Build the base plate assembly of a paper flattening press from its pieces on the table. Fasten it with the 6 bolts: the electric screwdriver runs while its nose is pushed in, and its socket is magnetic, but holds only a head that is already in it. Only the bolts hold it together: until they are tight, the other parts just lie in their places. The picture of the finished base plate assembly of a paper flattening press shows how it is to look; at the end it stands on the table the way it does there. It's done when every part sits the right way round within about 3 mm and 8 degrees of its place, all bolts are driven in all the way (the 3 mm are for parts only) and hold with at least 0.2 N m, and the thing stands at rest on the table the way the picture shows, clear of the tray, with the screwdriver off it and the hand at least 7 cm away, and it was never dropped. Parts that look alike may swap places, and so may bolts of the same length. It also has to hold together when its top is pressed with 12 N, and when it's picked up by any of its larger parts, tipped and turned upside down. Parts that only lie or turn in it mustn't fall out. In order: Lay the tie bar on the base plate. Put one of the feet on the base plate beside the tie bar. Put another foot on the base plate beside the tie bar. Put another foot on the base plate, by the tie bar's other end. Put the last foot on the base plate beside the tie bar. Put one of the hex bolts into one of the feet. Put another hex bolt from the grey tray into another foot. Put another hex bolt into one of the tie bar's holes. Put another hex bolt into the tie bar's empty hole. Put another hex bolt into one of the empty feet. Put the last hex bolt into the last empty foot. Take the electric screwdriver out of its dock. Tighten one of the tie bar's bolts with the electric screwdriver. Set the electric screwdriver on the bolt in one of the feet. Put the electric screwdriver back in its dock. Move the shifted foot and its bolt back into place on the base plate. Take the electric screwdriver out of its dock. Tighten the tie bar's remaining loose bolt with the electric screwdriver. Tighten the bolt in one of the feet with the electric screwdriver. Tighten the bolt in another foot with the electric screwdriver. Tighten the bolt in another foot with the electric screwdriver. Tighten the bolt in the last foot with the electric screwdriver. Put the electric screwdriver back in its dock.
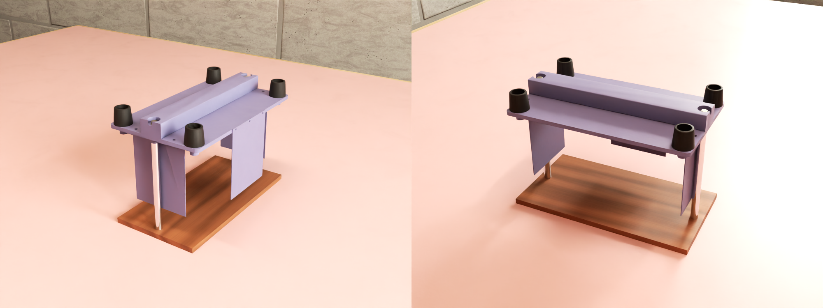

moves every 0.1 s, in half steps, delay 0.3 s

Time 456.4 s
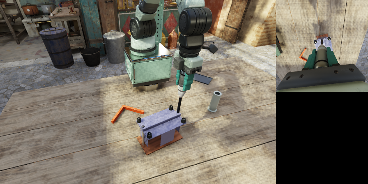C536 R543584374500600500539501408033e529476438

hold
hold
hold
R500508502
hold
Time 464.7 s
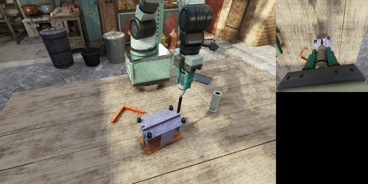C536 R544581374500600500538500408033e530475440

R513510460
R509512475
R504506489
R501500496
hold
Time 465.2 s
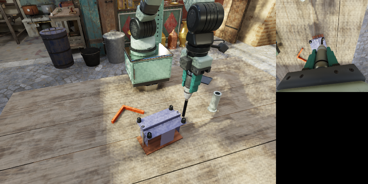C536 R547580365500600500538500408033e532479434

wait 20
R500502500
R500508500
R500510502
R500510502
R500510500
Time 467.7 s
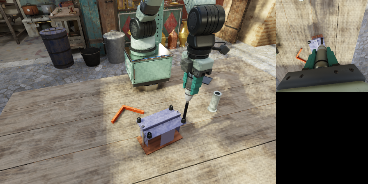C536 R547582364500600500538500408033e533480432

R500510500
hold
R499508504
R499510504
hold
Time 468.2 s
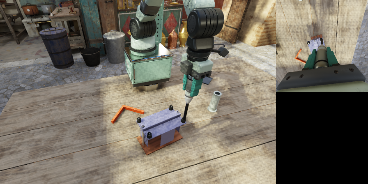C536 R547583364500600499538499408033e533481432

hold
hold
R499510504
hold
hold
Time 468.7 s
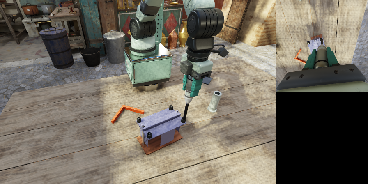C536 R547583364500600498538499408033e533481432

R499510504
hold
hold
hold
R499510504
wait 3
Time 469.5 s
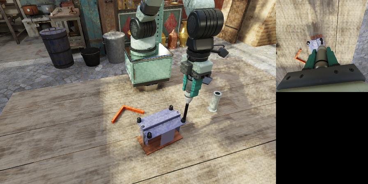C536 R547584364500600498538498408033e533481432

hold
R499512504
hold
R499510504
hold
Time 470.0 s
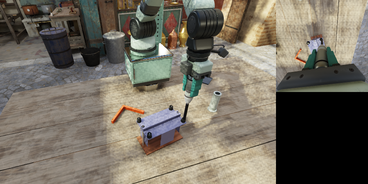C536 R547584364500600498538498408033e533481432

hold
hold
hold
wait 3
R499512504504500501500
hold
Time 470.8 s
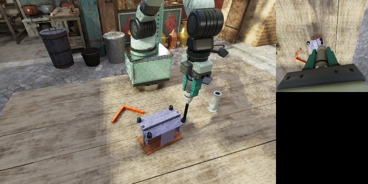C536 R547584364500600498538498408033e533481432

Re513506497
hold
R499510504
R499506504
R499502504
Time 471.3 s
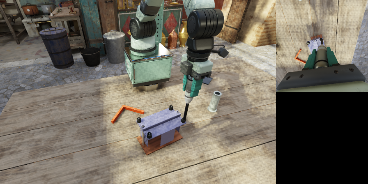C536 R547584364500600499538499408033e534481432

R499498506
R499496504
R497496504
R498496502
R500494500
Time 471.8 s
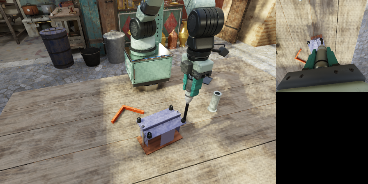C536 R547583364500600498538499408033e534480433

hold
hold
hold
hold
hold
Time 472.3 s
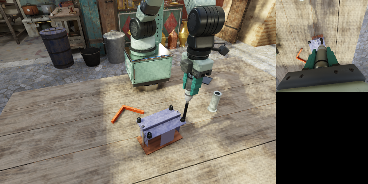C536 R547582364500600500538500408033e534480433

hold
hold
hold
hold
hold
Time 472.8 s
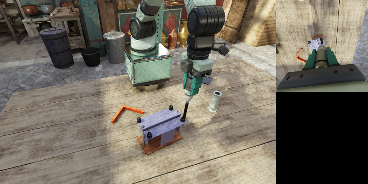C536 R547582364500600500538500408033e534480433

hold
hold
hold
hold
hold
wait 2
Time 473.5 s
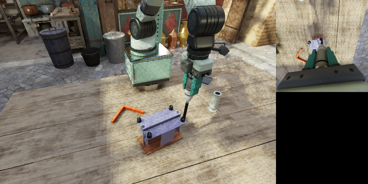C536 R547582364500600500538500408033e534480433

hold
hold
hold
R500502500
R500508500
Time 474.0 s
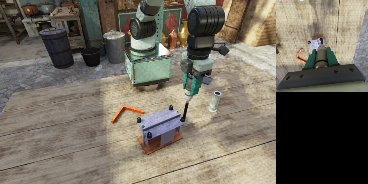C536 R547582364500600500538500408033e534480433

R500510500
R500512502
hold
hold
hold
